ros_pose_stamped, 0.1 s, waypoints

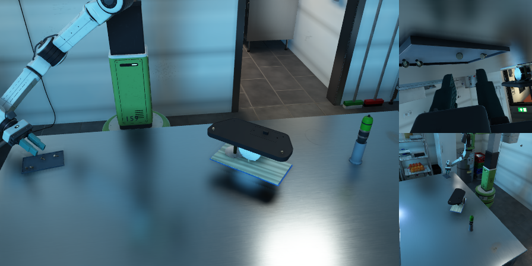R 562 -334 47, 44 72 -53, -85 52 0, 28. Base. Camera 1736 107 844, -83 12 -55, 14 99 0
pose: {position: {x: 0.5617, y: -0.3341, z: 0.0467}, orientation: {x: -0.428, y: 0.763, z: 0.236, w: 0.422}}
gripper: {position: 0.0278}
base: {forward: 0.0000, left: 0.0000, turn_left: 0.000}

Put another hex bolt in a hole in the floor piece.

pose: {position: {x: 0.5619, y: -0.3342, z: 0.0445}, orientation: {x: -0.429, y: 0.764, z: 0.236, w: 0.420}}
base: {forward: 0.0002, left: -0.0003, turn_left: 0.000}
